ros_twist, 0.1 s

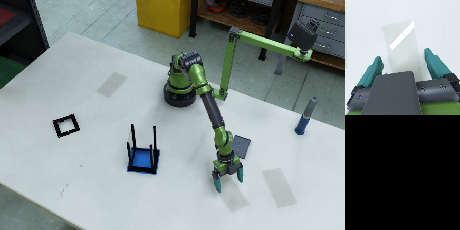R 396 421 57, 23 33 -91, 81 -58 -1, 94. Camera 1149 536 1326, -58 -29 -76, -46 89 1

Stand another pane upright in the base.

twist: {linear: {x: -0.003, y: 0.008, z: -0.082}, angular: {x: 0.00, y: 0.00, z: 0.00}}
gripper: {position: 0.094}
